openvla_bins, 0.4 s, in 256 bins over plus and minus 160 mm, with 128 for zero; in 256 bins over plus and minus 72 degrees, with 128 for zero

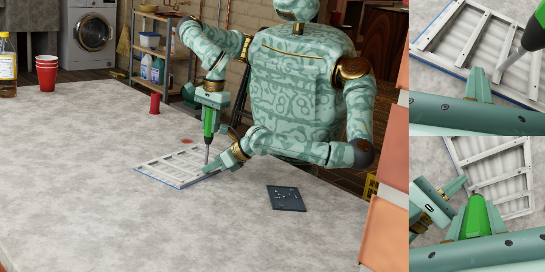R 17 -28 1582, -8 93 34, -70 -30 64, 31. L 7 103 1581, -75 44 50, 42 -26 87, 0. Base. Camera 1415, 9 -94 -34

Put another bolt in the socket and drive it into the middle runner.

128 131 130 128 128 128 48 128 128 128 128 128 128 0 128 128 128
